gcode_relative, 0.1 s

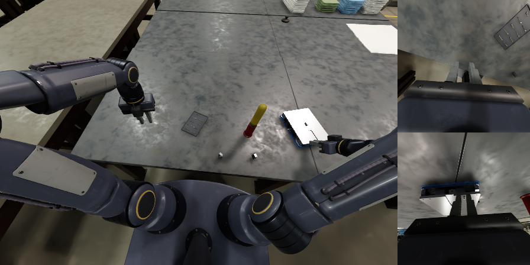R 419 -517 55, 55 20 -81, -31 95 2, 12. L 365 259 203, -2 0 -100, 26 -97 -1, 24. Base. Camera 39 6 692, 51 6 -86, 11 -99 0

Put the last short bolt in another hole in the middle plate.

T1 G91 G1 X-2.0 Y-2.0 Z10.5
T2 G91 G1 X9.9 Y-8.7 Z-3.8 A-0.7 B2.0 C1.8 S11.6
